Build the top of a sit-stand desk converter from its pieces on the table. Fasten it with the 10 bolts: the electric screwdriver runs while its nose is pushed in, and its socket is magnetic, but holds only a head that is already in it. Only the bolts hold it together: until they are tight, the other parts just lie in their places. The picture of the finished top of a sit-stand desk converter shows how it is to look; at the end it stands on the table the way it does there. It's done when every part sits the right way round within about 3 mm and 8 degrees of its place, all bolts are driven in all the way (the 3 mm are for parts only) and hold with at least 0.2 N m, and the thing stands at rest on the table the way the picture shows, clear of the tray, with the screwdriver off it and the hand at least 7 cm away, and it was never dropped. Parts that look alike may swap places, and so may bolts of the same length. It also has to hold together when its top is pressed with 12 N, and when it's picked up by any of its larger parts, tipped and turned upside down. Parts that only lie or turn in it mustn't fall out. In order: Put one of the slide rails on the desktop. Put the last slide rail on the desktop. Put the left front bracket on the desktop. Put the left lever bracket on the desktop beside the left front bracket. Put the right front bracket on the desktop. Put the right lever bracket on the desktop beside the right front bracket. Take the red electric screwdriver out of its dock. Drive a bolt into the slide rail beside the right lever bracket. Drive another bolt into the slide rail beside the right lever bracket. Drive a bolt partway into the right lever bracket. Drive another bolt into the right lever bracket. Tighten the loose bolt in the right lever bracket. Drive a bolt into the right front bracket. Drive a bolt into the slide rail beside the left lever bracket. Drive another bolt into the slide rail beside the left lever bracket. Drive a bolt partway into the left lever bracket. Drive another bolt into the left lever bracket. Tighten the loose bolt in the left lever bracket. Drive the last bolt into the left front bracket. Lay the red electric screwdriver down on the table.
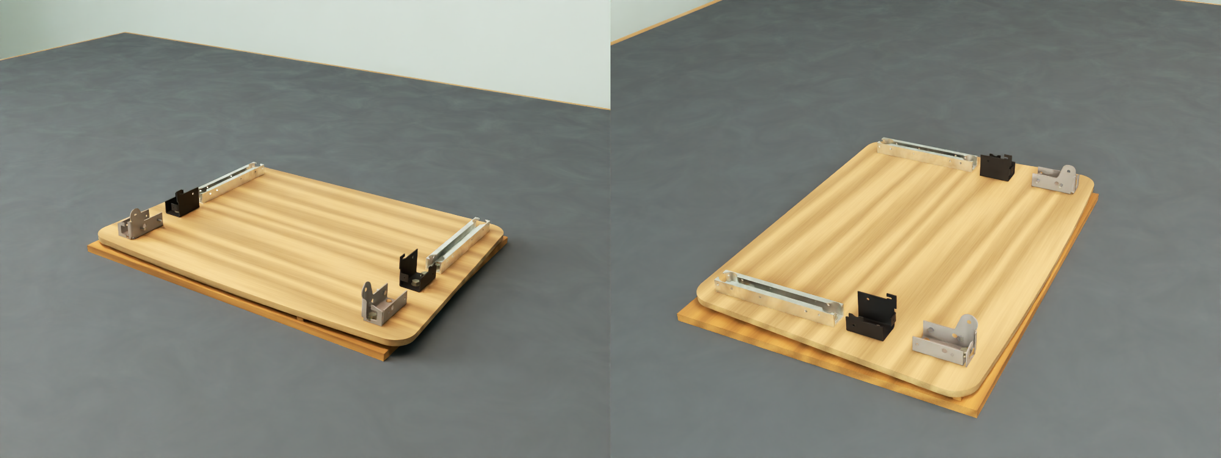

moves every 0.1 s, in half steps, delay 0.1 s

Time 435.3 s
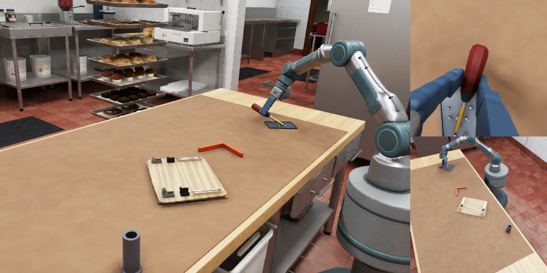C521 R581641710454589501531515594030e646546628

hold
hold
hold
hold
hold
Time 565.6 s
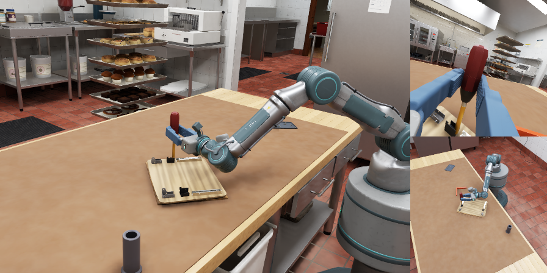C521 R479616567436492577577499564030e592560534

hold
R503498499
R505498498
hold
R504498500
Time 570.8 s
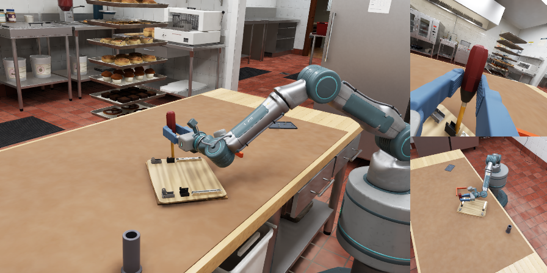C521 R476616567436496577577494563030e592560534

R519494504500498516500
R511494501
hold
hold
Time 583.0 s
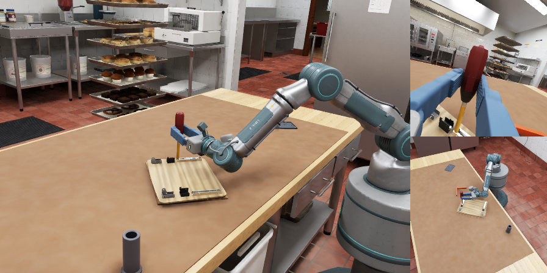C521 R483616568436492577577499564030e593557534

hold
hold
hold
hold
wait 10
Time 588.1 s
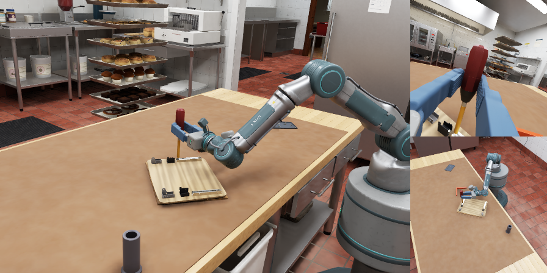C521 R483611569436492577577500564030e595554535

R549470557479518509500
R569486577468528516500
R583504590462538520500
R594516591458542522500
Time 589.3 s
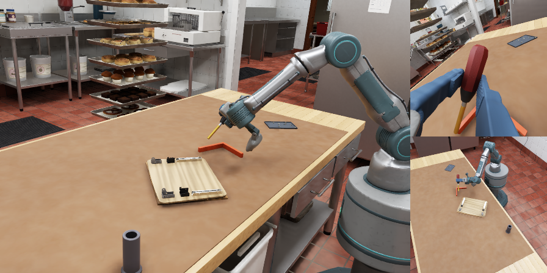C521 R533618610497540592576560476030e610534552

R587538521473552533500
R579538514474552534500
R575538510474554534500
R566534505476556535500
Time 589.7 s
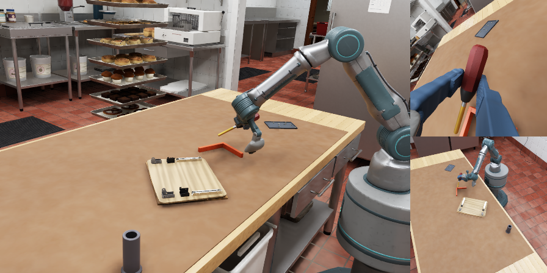C521 R551627614517558580545567441030e614530558

R561532502479556534500
R551528499480558532500
R542526498480558532500
R532522500482558531500
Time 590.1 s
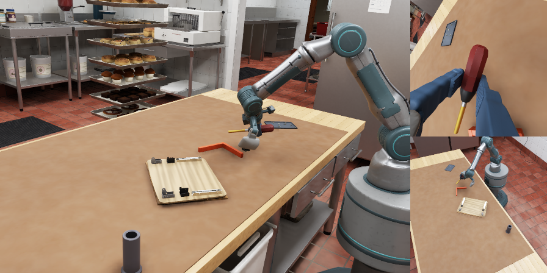C521 R563635615529575559499562421030e619527564

R525518500483558530500
R518512501484556528500
R510508503485556526500
R502506508485558526500
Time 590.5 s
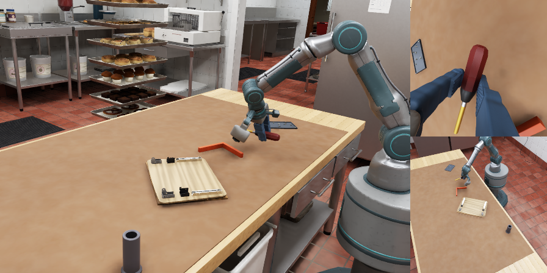C521 R569640615531588535452546425030e622525570

R497502514486560529500
R493496521486562529500
R490492526484562528500
R487490536484564525500
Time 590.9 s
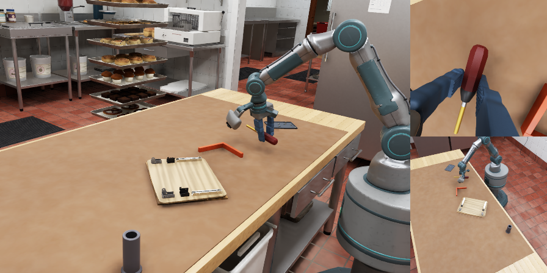C521 R568641617523597513416526452030e626525577

R484486546484564525500
R481480554485564523500
R483476559485562523500
R485476565485558523500
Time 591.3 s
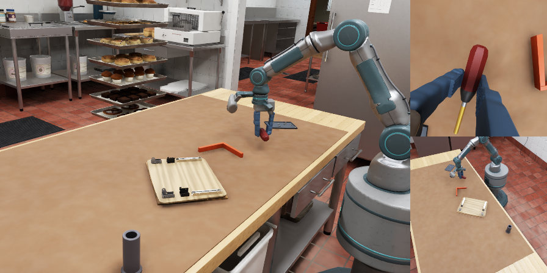C521 R565639626506600494400505496030e630525586

R490476572486558522500
R493472583484560521500
R496470594481562522500
R503468602480562523500
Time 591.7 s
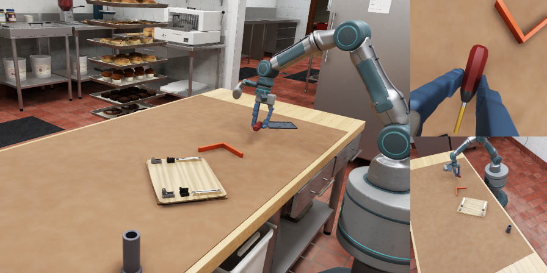C521 R562635642484597484409492540030e635526595

R511470607480560523500
R522474604483556523500
R526488592486546517500
R527516567491526511500
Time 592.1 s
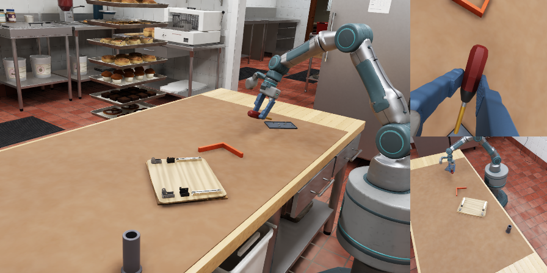C521 R564629664461590482437487577030e641529606

R524536543497512505500
R520536522
R515522511
R511516504
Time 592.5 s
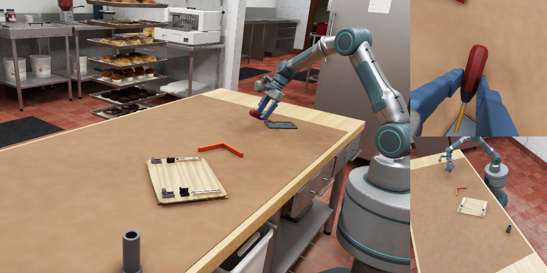C521 R568635675453587484449488585030e643533613

R510514503
R508508502
R504502500
hold
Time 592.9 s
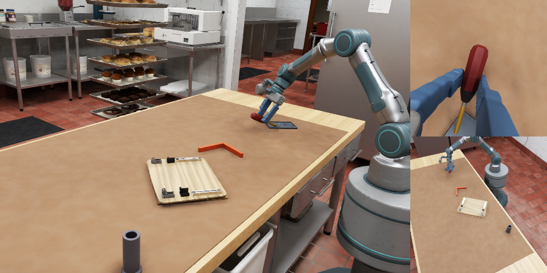C521 R570639676453587484448488585030e643535615

hold
hold
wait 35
R504496500
R511498501498500499500
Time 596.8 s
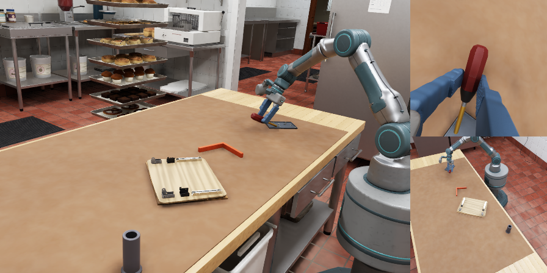C521 R571639676454587485448488585030e643535615

R516500504
R514502503499498497500
R508500502
R503498499500500500500
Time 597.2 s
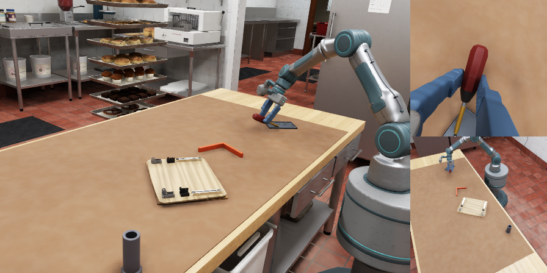C521 R573640678454588484448489585030e644535616

hold
hold
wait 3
R503496499
R503496502500500500500
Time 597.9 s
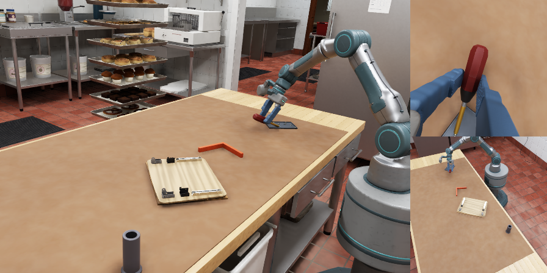C521 R573640678455588484448489584030e644535616

R507496504
R506496501
R508496498
R506498497
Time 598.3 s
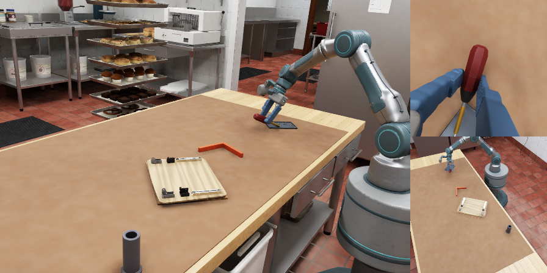C521 R574640679455588484448489584030e644535616

R507498499501500498500
R504498500
R505496503
R510496506
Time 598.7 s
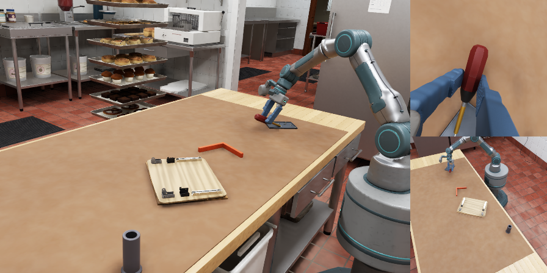C521 R576640679456588484448489584030e645535616

R516496509
R519496511
R521496512501500498500
R521496512
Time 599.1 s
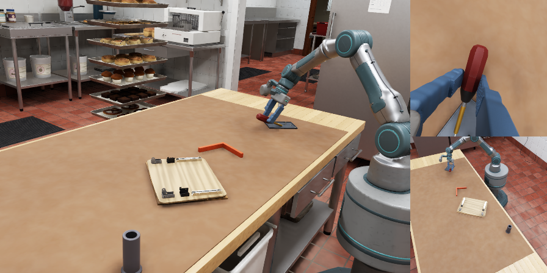C521 R578640681456588484447489584030e646536617

R519496511
R519496511
R519496511
R521496512501500498500
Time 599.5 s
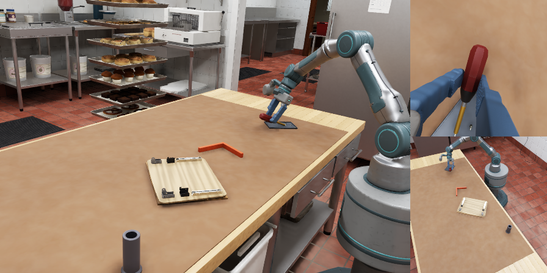C521 R583640684456589484447489584030e648536619

R520498513
R520498513
R521498512
R522496510
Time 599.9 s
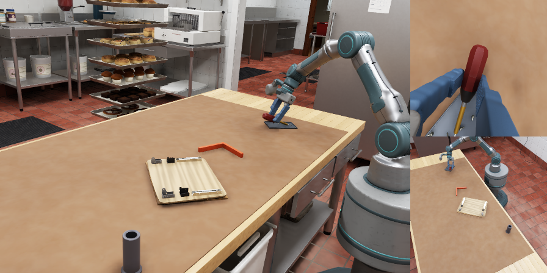C521 R587641687457589485447489584030e649537620

R520496509501500498500
R517496510
R512496507
R511496504
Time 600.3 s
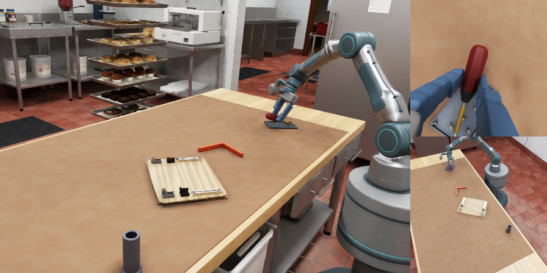C521 R591641690458589485447489584030e651537622

R508498502503500499500
R504500500504500497500
R501502498502500497500
R501500498502500497500
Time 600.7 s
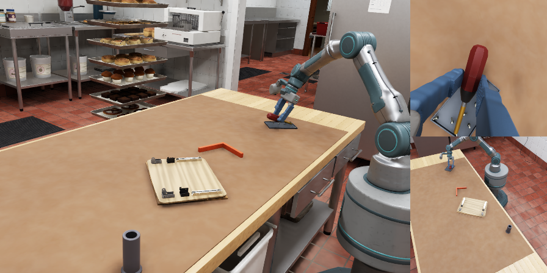C521 R592642691459590486447488584030e651537622

hold
hold
hold
hold
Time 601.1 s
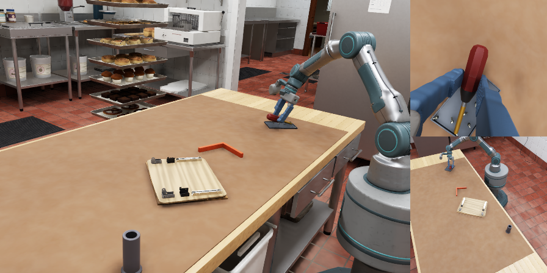C521 R593642691460591487447488584030e651537622

hold
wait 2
R501494498
hold
hold
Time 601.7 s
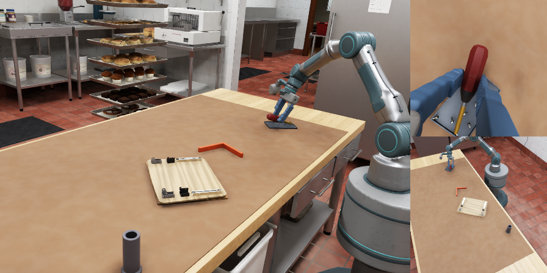C521 R593642691460591487447489584030e651537622

hold
hold
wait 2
R503496499
hold
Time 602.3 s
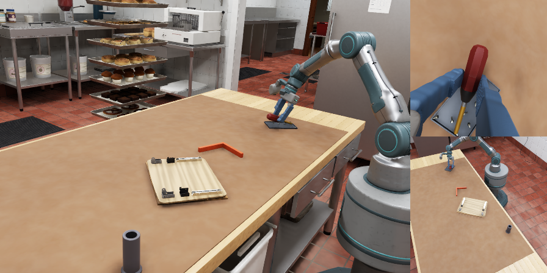C521 R593642691460591487447488584030e651537622

R503496499
hold
hold
hold
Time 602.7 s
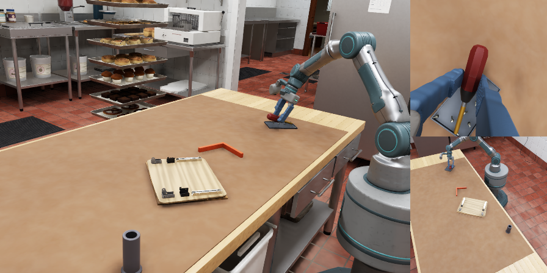C521 R593642691460591487447488584030e651537622

hold
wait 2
R498492495
R495488493
R487486486498500499500
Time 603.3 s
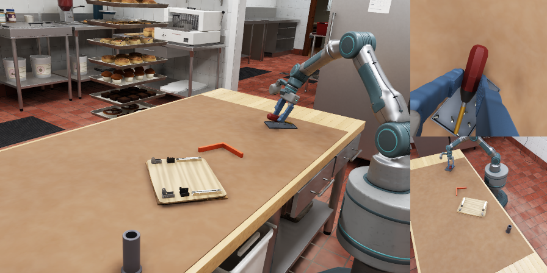C521 R593641691460591487447488584030e651537622

R482484483497500498500
R478482481495498497500
R478484481495498497500
R484490487497498498500
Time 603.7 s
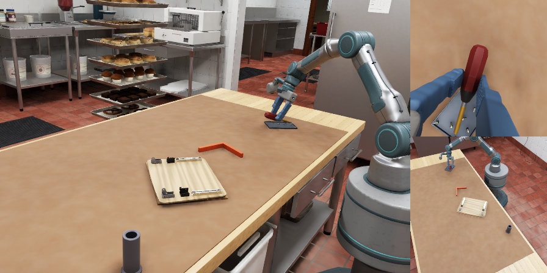C521 R589639688462591484446492584030e650537620

hold
R500494496
hold
hold
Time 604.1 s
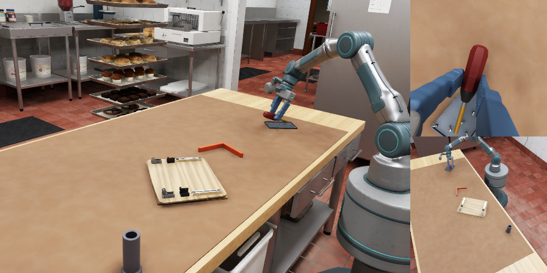C521 R587638687462591483446493584030e648537620

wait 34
R502496492500492500500
R504496484500482500500
R511494472498468503500
R519492465497456505500
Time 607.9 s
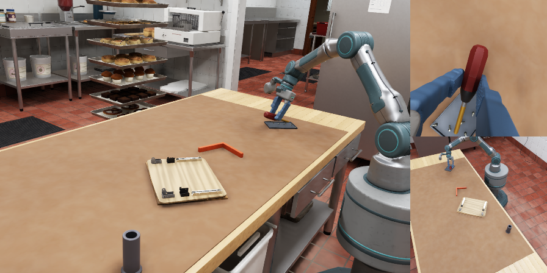C521 R588638686463591481440493580030e648537620

R527490464496450507500
R528490470496450507500
R527494481496460507500
R521500491497472505500
